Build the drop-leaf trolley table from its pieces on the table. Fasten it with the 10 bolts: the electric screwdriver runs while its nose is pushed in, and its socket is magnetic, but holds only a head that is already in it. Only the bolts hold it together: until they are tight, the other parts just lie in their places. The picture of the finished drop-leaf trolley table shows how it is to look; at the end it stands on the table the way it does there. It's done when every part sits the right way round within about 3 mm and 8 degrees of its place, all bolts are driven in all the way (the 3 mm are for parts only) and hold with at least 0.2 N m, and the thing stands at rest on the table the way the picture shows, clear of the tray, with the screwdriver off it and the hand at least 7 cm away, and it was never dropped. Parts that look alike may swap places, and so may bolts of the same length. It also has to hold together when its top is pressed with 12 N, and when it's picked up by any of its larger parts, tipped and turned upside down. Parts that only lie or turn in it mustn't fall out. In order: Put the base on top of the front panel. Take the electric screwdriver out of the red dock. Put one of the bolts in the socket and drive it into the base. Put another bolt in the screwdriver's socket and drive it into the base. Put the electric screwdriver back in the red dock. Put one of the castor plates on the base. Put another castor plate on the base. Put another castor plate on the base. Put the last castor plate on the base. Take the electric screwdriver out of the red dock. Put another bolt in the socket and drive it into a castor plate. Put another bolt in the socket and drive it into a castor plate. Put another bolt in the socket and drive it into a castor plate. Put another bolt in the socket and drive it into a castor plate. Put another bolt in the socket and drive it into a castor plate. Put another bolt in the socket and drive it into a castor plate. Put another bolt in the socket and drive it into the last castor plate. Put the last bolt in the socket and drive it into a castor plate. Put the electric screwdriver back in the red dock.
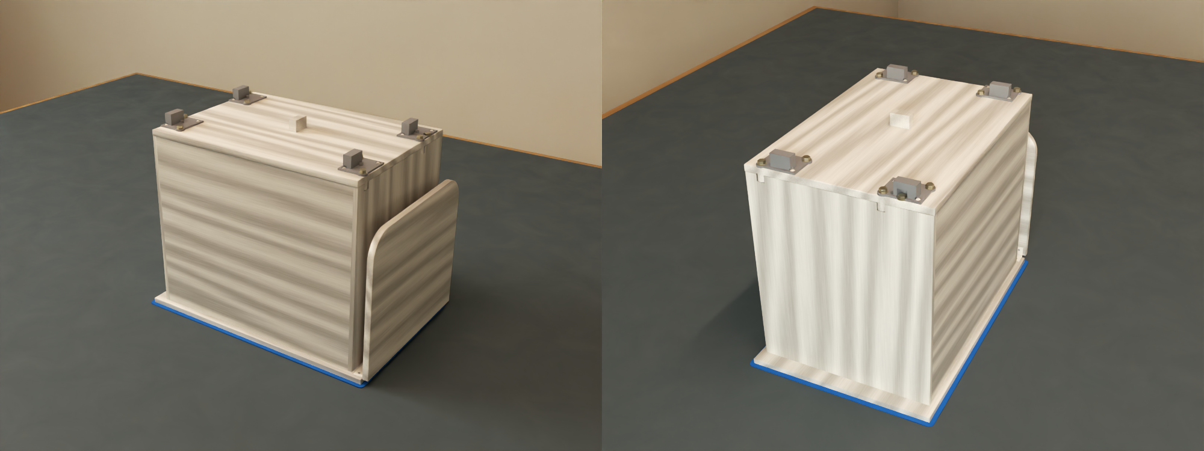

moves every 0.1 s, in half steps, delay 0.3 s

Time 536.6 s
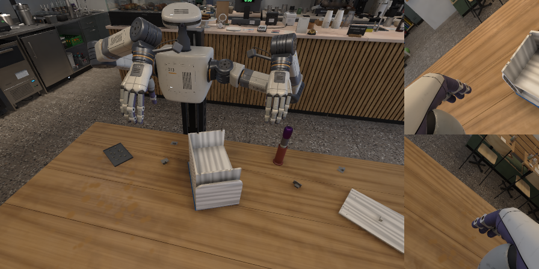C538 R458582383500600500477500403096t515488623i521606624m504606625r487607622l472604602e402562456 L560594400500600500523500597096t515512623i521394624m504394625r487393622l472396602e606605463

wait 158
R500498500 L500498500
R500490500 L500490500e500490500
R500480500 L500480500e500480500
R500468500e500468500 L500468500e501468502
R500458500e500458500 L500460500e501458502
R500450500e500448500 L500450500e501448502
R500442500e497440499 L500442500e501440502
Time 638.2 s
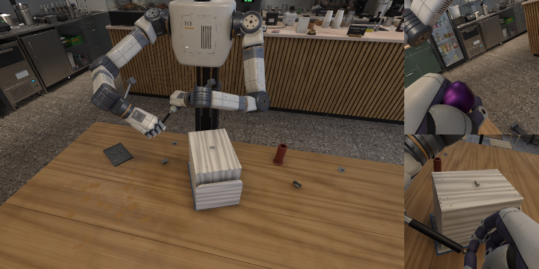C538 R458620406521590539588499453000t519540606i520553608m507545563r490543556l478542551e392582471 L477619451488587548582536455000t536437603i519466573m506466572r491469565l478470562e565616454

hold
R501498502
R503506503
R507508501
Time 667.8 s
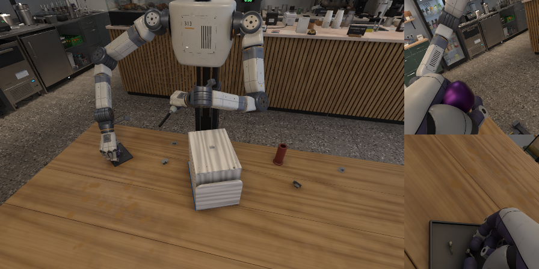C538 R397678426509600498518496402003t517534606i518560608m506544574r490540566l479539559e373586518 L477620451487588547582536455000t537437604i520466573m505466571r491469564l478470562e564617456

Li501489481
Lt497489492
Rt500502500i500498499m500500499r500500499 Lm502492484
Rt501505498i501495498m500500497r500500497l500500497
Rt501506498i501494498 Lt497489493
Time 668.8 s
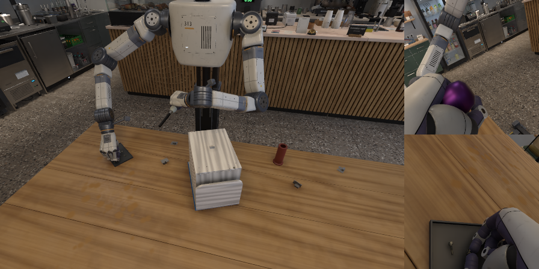C538 R397678426510600498518496402000t518539604i519555606m506544571r490540562l479539556e373587518 L477620451487587547582536455000t536436603i519466573m506466572r491469564l478470562e564617456

R500504500t499497503i499503502m500500497r499501498 Lt497490494
Rt500498502i500502502m500500501r499501501l500500501
Rt500500501i500500501 Lm501492483
Rt500503499i500497499m500501500r500501500l500501500
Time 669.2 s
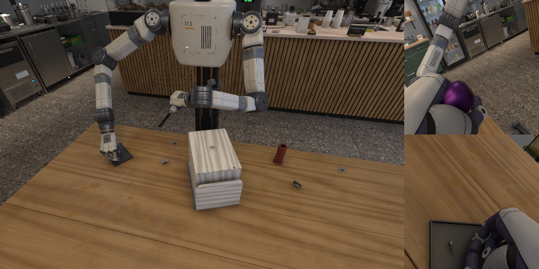C538 R397679426510600498518496402000t518540604i519554606m507544567r491540559l479540554e373587518 L477620451487587547582536455000t536436603i519466573m506466572r491469564l479470562e564617456

Rt500504499i500496499m500501498r500501498l500501498
Rm500500497 Li503490481
Rm500500497r500501498l500501498 Lr500490490
Ri501496499r500501498l500501498 Lt498490494m502492484
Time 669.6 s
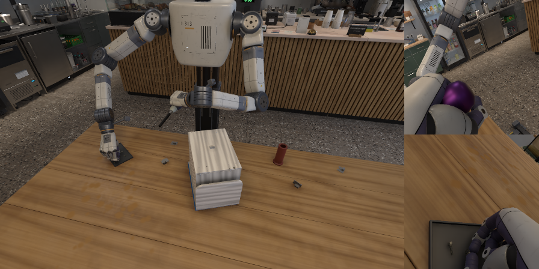C538 R397678426510600498518496402000t518540604i519554606m507544567r490541560l478541554e373587518 L477620451487587547582536455000t536436603i519466573m505466571r491469564l479470561e564617456

Rm500501498 Ll500491489
Rr500501498
Rt500504499 Lr499490490
hold
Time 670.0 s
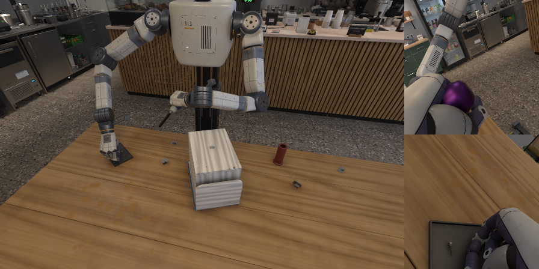C538 R397678426510600498518496402000t518540604i519554606m507544564r490542557l478542552e373587518 L477620451487587547582536455000t536437603i520466573m505466571r491469564l479470561e564617456

Ri500496498
R501504502t501507496i501493496
R501500502t502510495i502491495
R499494503t502508496i502492495
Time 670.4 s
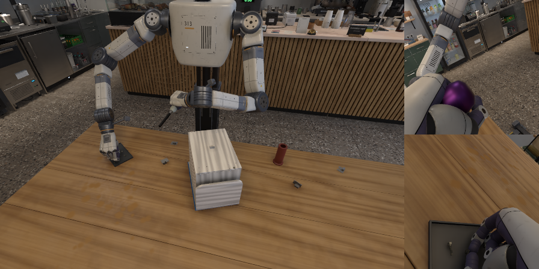C538 R397678426510600498518496402000t518541605i520554607m507545563r490543556l478542551e373587518 L477620451487587547582536455000t537437603i520466573m505466571r491469564l479470562e564617456

R499490503t501505498i501495497m500500501r500500501l501499501 Li502489481
R500486500m500499502r500499502 Lr498490490
R502484499i499494496l501499502
R500486500t501506497i501493496
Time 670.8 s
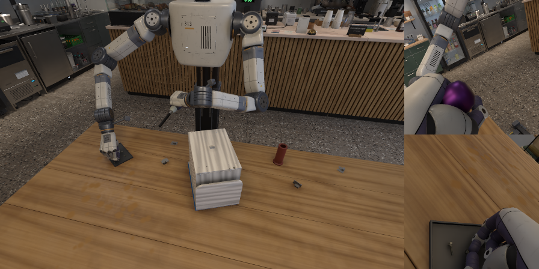C538 R397678426510600498518496402000t518541605i521554607m507545563r490543556l478542551e373586518 L477620451487587547582536455000t537437603i520466573m505466571r491469564l479470562e564617456

Rt501507496m500500501
Ri502492496
Rt501509495i501491495l500500499
Rm500500499r500501499
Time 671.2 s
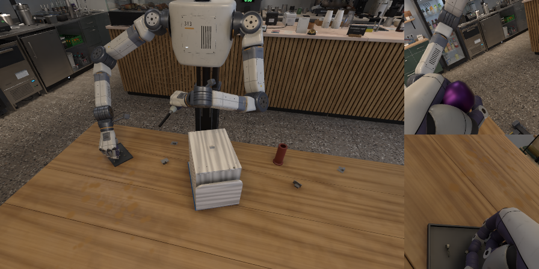C538 R397675426509600498518496402000t518541605i519553607m507544565r490542558l479541553e372585519 L477620451487587547582536455000t537437603i520466573m505466571r491469564l479470562e564617456

Rt502511494i499491494l500501499
R500496500t503508496i497494496 Ll499491489
R500484500t503504498i497497498m500500501r500500501l500500501
R502468499500498500500t505503499i500498499m500500502r500499502l501499502
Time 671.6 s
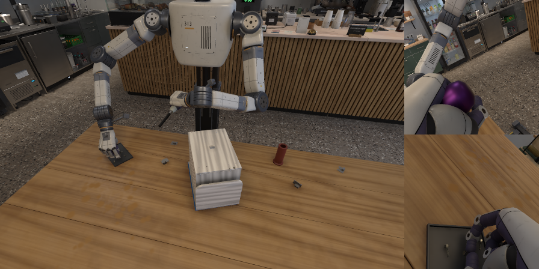C538 R397675426510600498518496402000t516541605i524551607m507544565r490542557l478541552e372585519 L477620451487587547582536455000t537437603i520466573m505466571r491469564l479470562e564617456

R504454498501492497500m500500503r500499503l501499503 Lr499490490
R507444497505486496500m500500503r500499503
R516438491506480493500i501496498m500500503
R530434483507474491500t501505497 Ll500491489
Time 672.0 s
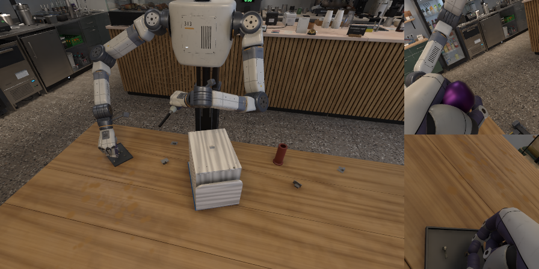C538 R397671426510600498519496402000t517541606i519553608m507544566r490542559l479541553e371582520 L477620451487587547582536455000t537437603i520466573m505466571r491469564l478470562e564617456

R543436477509472490500i501495497m499500500
R552438474509472492500t500506496m500500499r500500499
R560442472508474492500t500507496i501494497l500500499
R564446471508476492500t500508495i501493496m500500499
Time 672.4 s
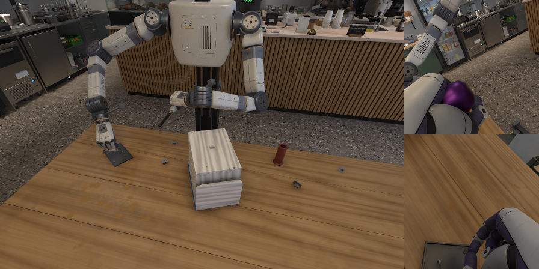C538 R401658424514599504533499406000t519541606i519553608m507544569r490541561l479540555e369577517 L477620451487587547582536455000t537437603i520466573m505466571r491469564l478470562e564617456

R565452470508478492500t501508495m500500499r499500499 Lr500490491
R566454467508478492500t501509495i502492496m500500498r499501498l500500499
R568456466507478491500t501510494i502492495
R570458466505478491500i502491495 Lr499490490
